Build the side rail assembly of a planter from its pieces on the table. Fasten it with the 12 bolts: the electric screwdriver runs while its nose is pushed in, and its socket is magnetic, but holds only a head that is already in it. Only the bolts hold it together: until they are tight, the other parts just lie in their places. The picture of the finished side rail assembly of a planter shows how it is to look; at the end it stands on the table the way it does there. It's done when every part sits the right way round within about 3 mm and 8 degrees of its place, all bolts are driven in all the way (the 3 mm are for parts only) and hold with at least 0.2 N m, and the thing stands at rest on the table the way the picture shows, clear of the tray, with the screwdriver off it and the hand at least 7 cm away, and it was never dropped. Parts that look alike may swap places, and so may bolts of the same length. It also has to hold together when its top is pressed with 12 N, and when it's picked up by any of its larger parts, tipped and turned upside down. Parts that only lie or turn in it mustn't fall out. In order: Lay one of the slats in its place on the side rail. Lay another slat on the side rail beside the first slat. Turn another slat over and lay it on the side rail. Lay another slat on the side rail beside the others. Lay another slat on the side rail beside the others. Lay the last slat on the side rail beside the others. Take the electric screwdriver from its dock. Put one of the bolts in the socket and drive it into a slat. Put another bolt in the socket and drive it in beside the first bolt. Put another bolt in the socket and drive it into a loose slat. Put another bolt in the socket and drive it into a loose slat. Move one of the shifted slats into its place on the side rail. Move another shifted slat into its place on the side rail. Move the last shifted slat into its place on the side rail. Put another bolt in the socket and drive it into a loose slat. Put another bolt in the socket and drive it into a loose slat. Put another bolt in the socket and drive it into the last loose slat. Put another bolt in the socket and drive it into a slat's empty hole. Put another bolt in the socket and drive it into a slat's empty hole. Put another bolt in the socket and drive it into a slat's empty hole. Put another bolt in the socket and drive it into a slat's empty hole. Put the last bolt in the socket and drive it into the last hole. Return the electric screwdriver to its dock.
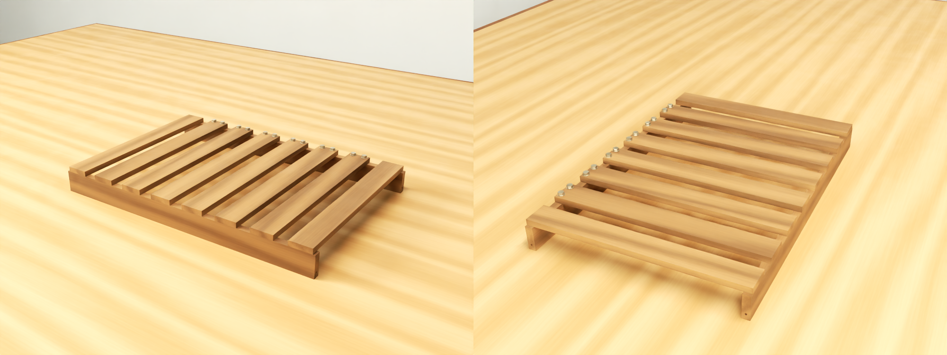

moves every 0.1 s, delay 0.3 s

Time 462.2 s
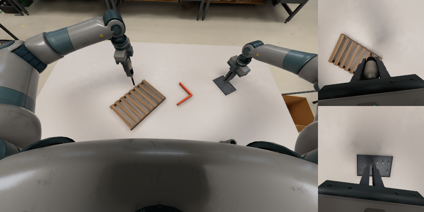C565 R623670382500600499537499407010e646569305 L462633368499600500506500600036e387571328

L500508499
L499508498
L498509497
hold
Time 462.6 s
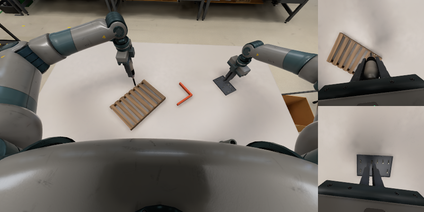C565 R623670382500600499537499407010e646569305 L463635368499600500506500600036e388573329

L498503499
L499500499
hold
L499502499
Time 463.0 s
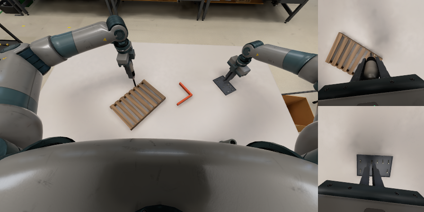C565 R623671382500600499537499407010e646569306 L463637368499600500506500600036e388574329

L499503499
hold
hold
hold
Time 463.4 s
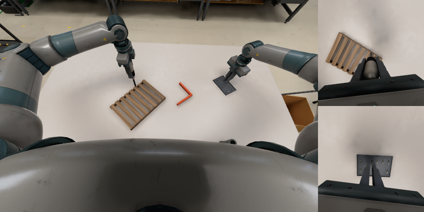C565 R623670382500600499537499407010e646569306 L463637368499600500506500600036e388574329

hold
hold
hold
hold
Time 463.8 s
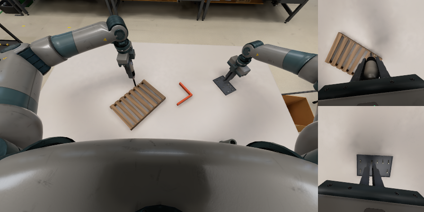C565 R623671382500600499537499407010e646569306 L463637368499600501506499600036e388574329

Le502507500
L499502498
hold
L499502498
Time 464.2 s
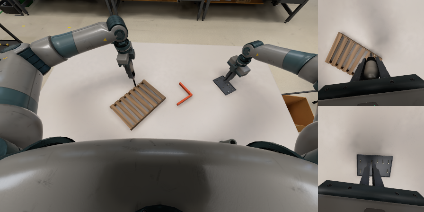C565 R623670382500600499537499407010e646569306 L463638368499600500506500600036e388574329

hold
hold
L499503498
hold
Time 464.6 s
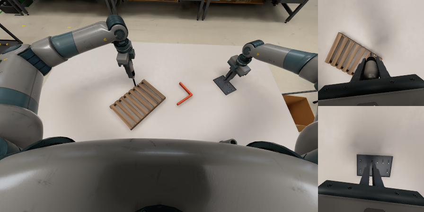C565 R623670382500600499537499407010e646568306 L463637368499600501506499600036e388575328

hold
hold
hold
L498503498
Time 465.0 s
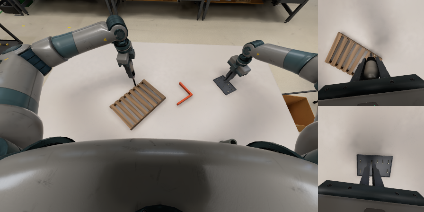C565 R623670382500600499537499407010e646568306 L463637368499600501506499600036e388575329

hold
hold
hold
hold
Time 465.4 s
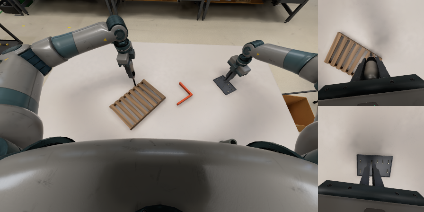C565 R623670382500600499537499407010e646568306 L464637368500600500505500600036e388575328

hold
L498503499
hold
hold
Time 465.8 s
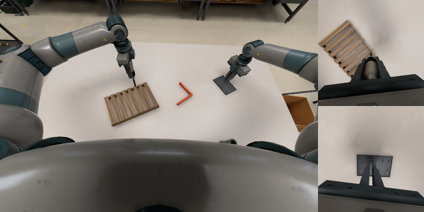C565 R623670382500600499537499407010e646568306 L463637368500600500504500600036e388575328

hold
hold
hold
hold
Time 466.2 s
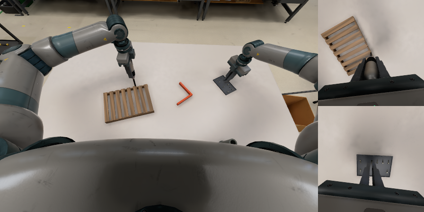C565 R623670382500600499537500407010e646568306 L463637368500600500506500600036e388575329

hold
L498503498
hold
hold
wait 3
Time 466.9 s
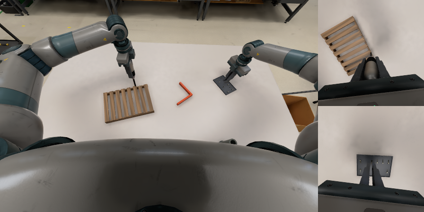C565 R623670382500600499537499407010e646568306 L463637368500600500506500600036e388575329

hold
hold
hold
hold
hold
hold
L498503499
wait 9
L497503499
hold
hold
L496503498
hold
hold
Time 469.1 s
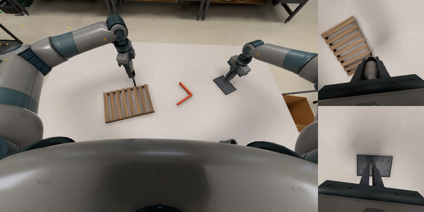C565 R623670382500600499537499407010e646568306 L463637368500600500506500600036e388575329

L496504499
hold
L497503499
hold
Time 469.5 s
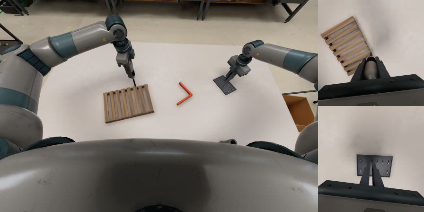C565 R623670382500600499537499407010e646568306 L463637368500600500506500600036e387575328

hold
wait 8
L497504498
hold
L497503498
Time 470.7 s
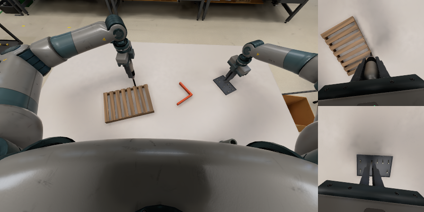C565 R623670382500600499537499407010e646568306 L463637368500600500506500600036e387575328

hold
L497503499
hold
hold
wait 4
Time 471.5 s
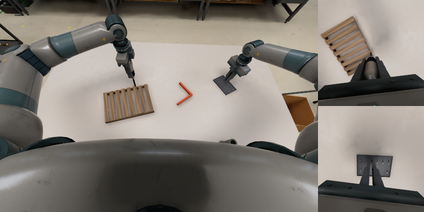C565 R623670382500600499537499407010e646568306 L463637368500600500506500600036e387575328

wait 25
R499499499
R500501499
R500504499
R501506499
R500507500
R500507500
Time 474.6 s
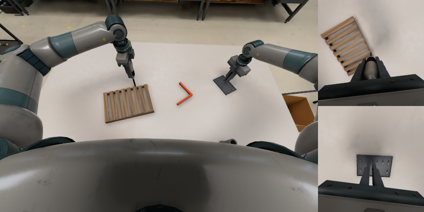C565 R623670382500600499537499407010e646568306 L463637368500600500506500600036e387575328

R499506500
R499506499
R499505499
R499505499
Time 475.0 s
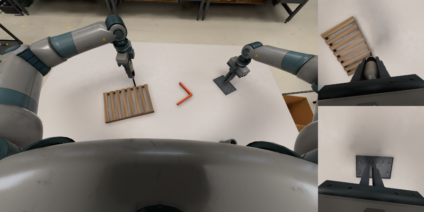C565 R624673382500600499537499407010e646570306 L463637368500600500506500600036e387575328

hold
hold
R499500499500500500491
hold
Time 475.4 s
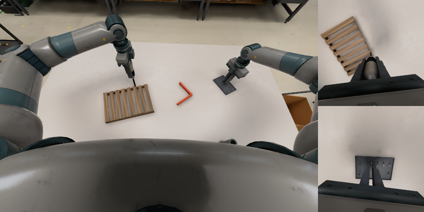C565 R624675382500600499537499407010e645571306 L463637368500600500506500600036e387575328

hold
hold
hold
hold
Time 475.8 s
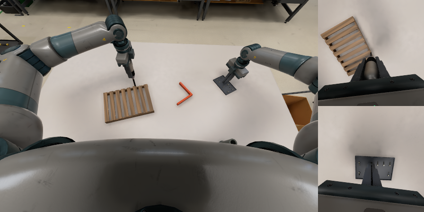C565 R624675382500600499537500407002e645571306 L463637368500600500506500600036e388575328

hold
hold
hold
hold
Re497519495
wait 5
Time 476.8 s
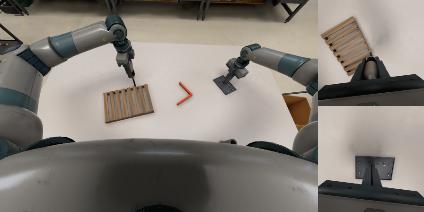C565 R624675382500600499537499407002e645574305 L463637368500600500506500600036e388575328

hold
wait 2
R499500499500500500507
R499499499
R499498499
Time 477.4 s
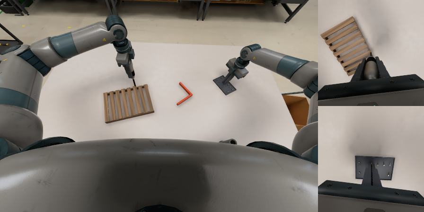C565 R624675382500600499537500407002e645576304 L463637368500600500506500600036e388575328

R499495499
R500491499
R500481499 L499500498
R498473499500499500500 L498501498
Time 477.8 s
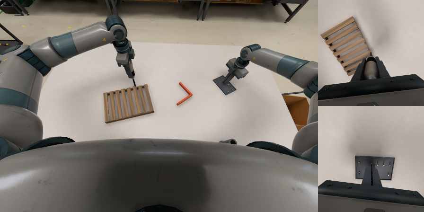C565 R624675382500600500537500407002e645576304 L463638369500600500506500600036e388575328

R483471498500492504500 L498502498
R464474497501482508500 L498503498
R446482496502473512500
R434490495504467514500
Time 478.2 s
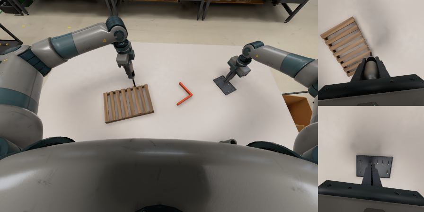C565 R623669382499600500539500408002e647573303 L463638368499600501506499600036e387575328

R429495495505465516500
R428495495507464516500 L499502499
R428495496509464517500 L499503499
R428496495510465516500e490512507
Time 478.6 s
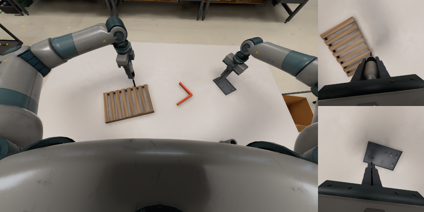C565 R607664380488599500562508422002e647572303 L462639368499600501506499600036e387575328

R427497496512465516500
R427498495513466516500 L499502498
R427497495515466516500
R426497494517467516500 L499502498
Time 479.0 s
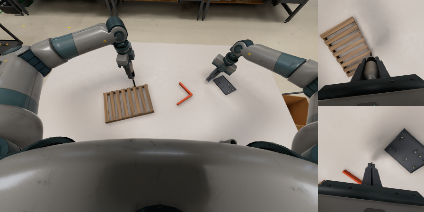C565 R585663379471596501584526452002e645576305 L463639368499600501506499600036e388575328

R427496494519468516500 L499503498
R429499493520469516500
R430499493521469516500
R431498492522470516500
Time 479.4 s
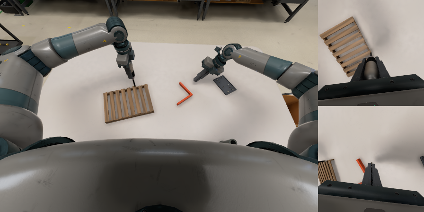C565 R562662377454589502589545491002e641581307 L463639368499600501506499600036e388575328

R431497492523471516500
R431496492525472515500
R430496494526474515500
R429497495528475515500e469531505
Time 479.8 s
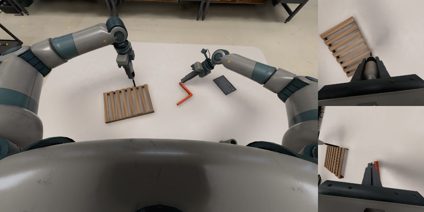C565 R538662374437578502573558536002e634591308 L463639368499600501506499600036e388575328

R429496496529476515500
R429495497530477515500
R429495496531479515500
R429495495531480515500
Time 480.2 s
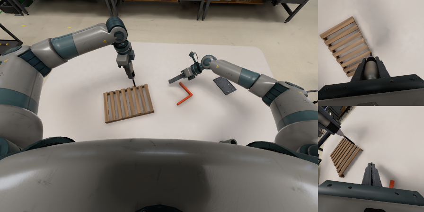C565 R519661372426567503552554566002e627598309 L463639368499600501506499600036e388575328

R430496495532482515500
R431496495531483514500
R435499495530486513500
R440504494527488511500
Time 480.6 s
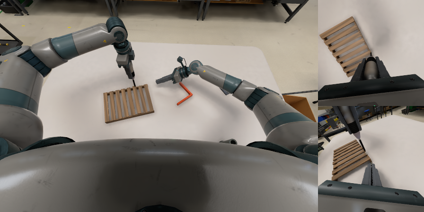C565 R495660371414551504523531592002e612612310 L463639368500600501506499600036e388575328

R455511495520492508500
R471516497512496505500
R486515499
R494510500
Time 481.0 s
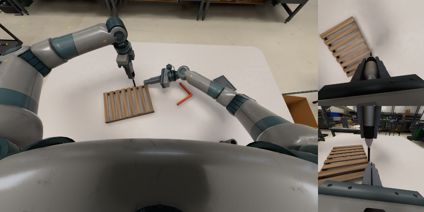C565 R475662370408538504506504600002e597622307 L463639368500600501506499600036e388575328

hold
hold
hold
hold
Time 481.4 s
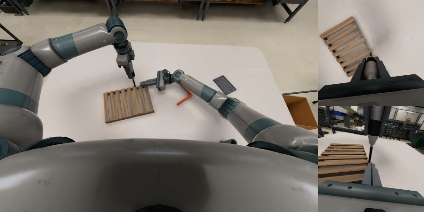C565 R472665370407536505505500600002e592625306 L463639368500600501506499600036e388575328

hold
hold
hold
hold
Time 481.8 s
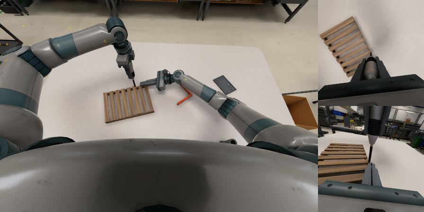C565 R472665370407536505505500600002e592625306 L463639368499600501506499600036e388575328

hold
hold
hold
hold
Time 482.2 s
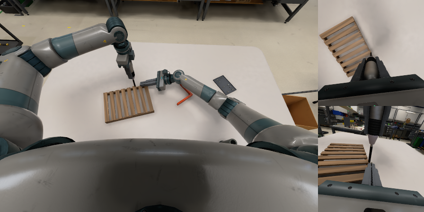C565 R472665370407536505505500600002e592625306 L463639368499600501506499600036e388575328

hold
hold
hold
hold
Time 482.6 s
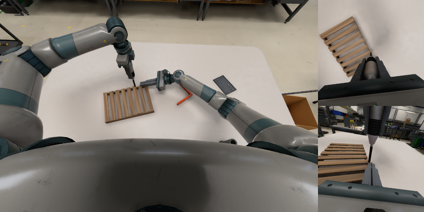C565 R472665370407536505505500600002e592625306 L463639368499600501506499600036e388575328

hold
hold
hold
hold
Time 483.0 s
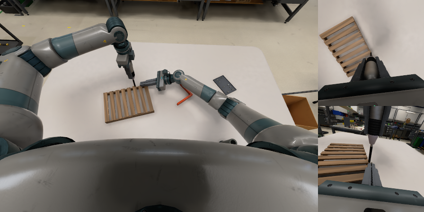C565 R472665370407536505505500600002e592625306 L463639368499600501506499600036e388575328

hold
hold
hold
hold
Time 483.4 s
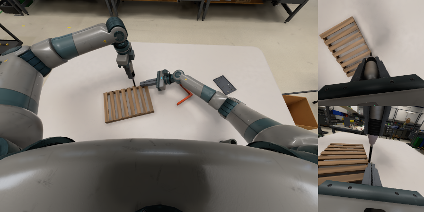C565 R472665370407536505505500600002e592625306 L463639368499600501506499600036e388575328

hold
hold
hold
hold
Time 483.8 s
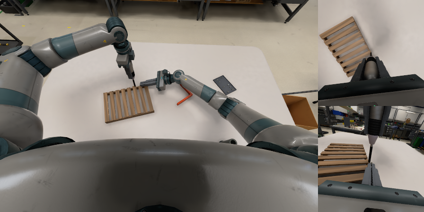C565 R472665370407536505505500600002e592625306 L463639368499600501506499600036e388575328

hold
hold
hold
hold
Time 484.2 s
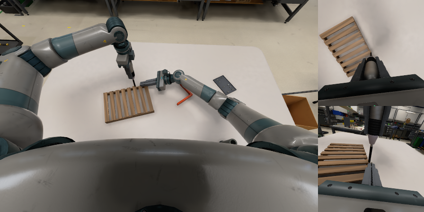C565 R472665370407536505505500600002e592625306 L463639368499600501506499600036e388575328

hold
hold
hold
hold
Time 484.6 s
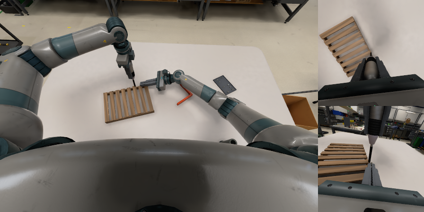C565 R472665370407536505505500600002e592625306 L463639368499600501506499600036e388575328

hold
hold
hold
hold
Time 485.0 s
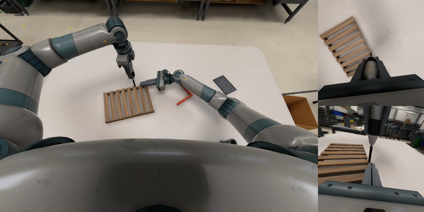C565 R472665370407536505505500600002e592625306 L463639368499600501506499600036e388575328

hold
hold
hold
hold
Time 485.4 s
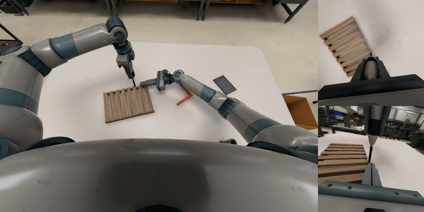C565 R472665370407536505505500600002e592625306 L463639368499600501506499600036e388575328

hold
hold
hold
L500503498
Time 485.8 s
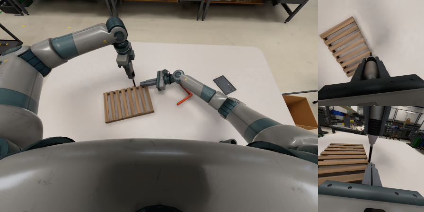C565 R472665370407536505505500600002e592625306 L463639368499600501506499600036e388575328

hold
hold
hold
hold
